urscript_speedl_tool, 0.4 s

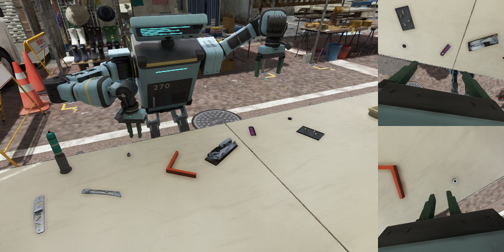R -253 527 795, 0 100 0, -100 0 8, 28. L 360 324 988, 0 100 0, -95 0 -32, 110. Base. Camera 1413, -2 52 85, 100 3 0

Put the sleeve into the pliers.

speedl(in_tool([0.009, 0.108, 0.137, -0.01, 0.01, 0.24]), a=5) # right
rq_move(191) # right
speedl(in_tool([0.000, 0.000, 0.000, 0.00, 0.00, 0.00]), a=5) # left
rq_move(0) # left
set_base([0.000, 0.000, 0.000])
